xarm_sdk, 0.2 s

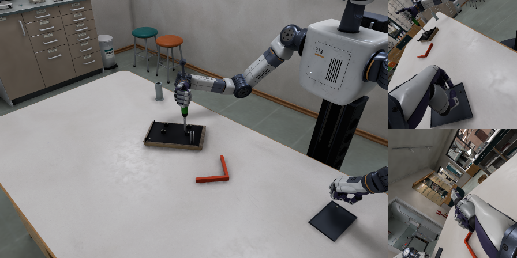R 594 -258 255, -13 99 7, 99 12 4, 0, tips 54 100 78, 22 35 61, 6 28 62, -11 29 67, -28 40 74. L 382 329 47, 0 0 -100, -21 98 0, 1, tips 18 -35 106, 18 -58 108, 7 -43 74, -10 -40 66, -21 -39 60. Base. Camera 1198 598 856, -46 -66 -59, -82 57 0
right.set_servo_cartesian([594.4, -257.7, 254.9, 31.3, -85.2, -114.1])
right.set_gripper_position(0)
right.move_thumb(54.1, 100.4, 77.8)
right.move_index(22.3, 35.0, 61.2)
right.move_middle(5.6, 28.2, 62.2)
right.move_ring(-10.8, 29.4, 67.4)
right.move_little(-27.9, 40.4, 74.3)
left.set_servo_cartesian([381.7, 328.8, 47.0, -180.0, 0.0, -167.8])
left.set_gripper_position(5)
left.move_thumb(17.7, -35.2, 106.3)
left.move_index(18.3, -58.4, 107.5)
left.move_middle(6.6, -43.1, 74.5)
left.move_ring(-9.7, -40.2, 65.7)
left.move_little(-21.1, -39.3, 59.7)
base.move(0.0, 0.0, 0.0)

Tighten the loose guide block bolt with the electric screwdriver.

right.set_servo_cartesian([595.0, -256.9, 248.9, 31.0, -85.3, -113.8])
right.move_index(21.7, 36.1, 60.5)
right.move_middle(5.6, 31.4, 58.5)
right.move_ring(-10.9, 30.8, 62.9)
right.move_little(-28.0, 40.9, 72.7)
left.set_servo_cartesian([381.7, 328.9, 46.7, -180.0, 0.0, -167.8])
left.set_gripper_position(0)
left.move_thumb(17.5, -35.0, 105.8)
left.move_index(17.9, -58.4, 107.6)
left.move_middle(6.6, -43.1, 74.6)
left.move_ring(-9.7, -40.1, 65.6)
left.move_little(-21.0, -39.3, 59.7)
base.move(0.0, -0.2, 0.0)
